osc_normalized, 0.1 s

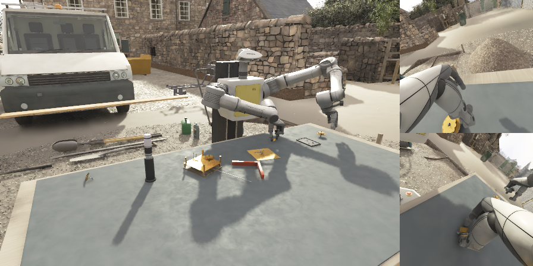R 434 -25 16, 1 -1 -100, -15 99 -1, 15, tips 15 29 134, 17 73 135, 7 47 80, -11 44 71. L 568 336 63, 26 11 -96, 44 -90 2, 25, tips 15 -22 122, 17 -80 124, 7 -47 80, -11 -44 71. Base. Camera 1476 -1062 549, -84 43 -33, 46 89 -1

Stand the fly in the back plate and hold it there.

[0.000, 0.000, 0.000, 0.000, 0.000, 0.000, 0.95, 0.002, 0.036, -0.006, 0.000, -0.035, -0.006, 0.000, 0.000, -0.013, 0.000, 0.000, -0.006, 0.000, 0.000, 0.000, 0.000, 0.000, 0.000, 0.50, 0.000, 0.000, 0.000, 0.000, 0.000, 0.000, 0.000, 0.000, 0.000, 0.000, 0.000, 0.000, 0.000, 0.000, 0.000]
